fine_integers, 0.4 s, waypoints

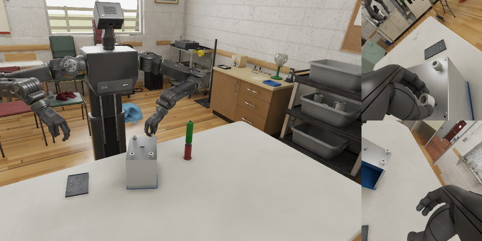R 453 -330 317, 0 0 -100, 82 57 0, 36, tips 12 15 104, 20 64 106, 5 64 105, -8 34 55, -18 33 50. L 405 78 201, 0 0 -100, -18 98 0, 15, tips 12 -26 104, 20 -53 105, 6 -53 105, -8 -36 47, -18 -35 43. Base. Camera 1346 -381 791, -75 50 -44, 53 84 5
45264,-33045,31689,-14490,-27842,16,3599,1218,1523,10431,2027,6362,10561,533,6401,10520,-802,3374,5503,-1817,3329,4966,40537,7802,20102,2799,-31265,9,1472,1242,-2561,10385,1980,-5301,10487,569,-5284,10509,-849,-3613,4670,-1840,-3549,4253,0,0,0

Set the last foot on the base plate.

45296,-33063,31665,-14489,-27841,14,3620,1216,1532,10432,2024,6347,10556,532,6440,10532,-800,3387,5489,-1812,3329,4974,40414,7889,18947,2946,-31239,12,0,1364,-3898,9930,1871,-4642,10294,451,-4656,10271,-895,-3559,4721,-1810,-3549,4252,-3,-8,1
